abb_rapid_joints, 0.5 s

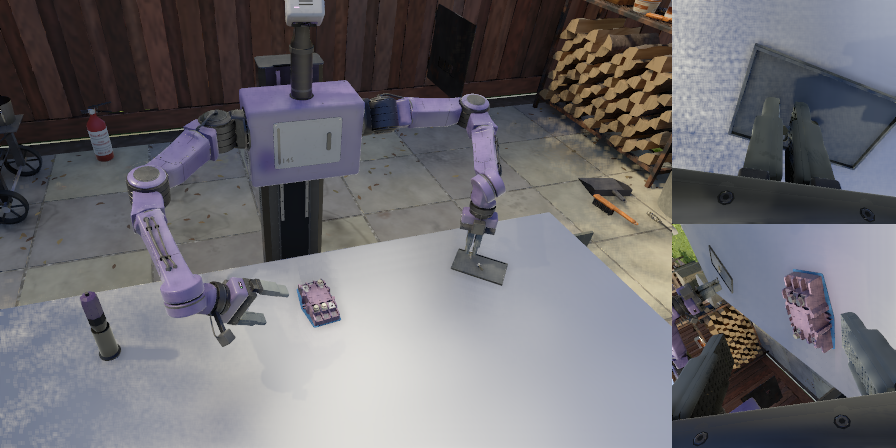R joints 87 45 85 60 1 -100 -145, 590 -203 140, -16 82 -54, -3 -55 -83, 86. L joints 124 87 47 113 62 89 147, 439 411 45, 9 -5 -100, 52 85 0, 10. Torso joints 650. Base. Camera 1320 -309 958, -74 25 -62, 29 96 4
T_ROB_R: MoveAbsJ [87.4,45.3,84.8,60.0,0.5,-100.0,-145.4], vmax, fine, tool0;
T_ROB_R: g_MoveTo 85.8;
T_ROB_L: MoveAbsJ [123.8,87.4,46.8,113.0,61.6,89.3,147.5], vmax, fine, tool0;
T_ROB_L: g_MoveTo 10.0;
Set_torso [650.5];
Set_base [0.0,0.0,0.0];

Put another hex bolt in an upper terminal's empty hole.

T_ROB_R: MoveAbsJ [87.4,45.3,84.8,60.1,0.5,-99.9,-145.4], vmax, fine, tool0;
T_ROB_L: MoveAbsJ [123.3,88.2,46.0,125.7,63.6,71.9,131.3], vmax, fine, tool0;
T_ROB_L: g_MoveTo 0.0;
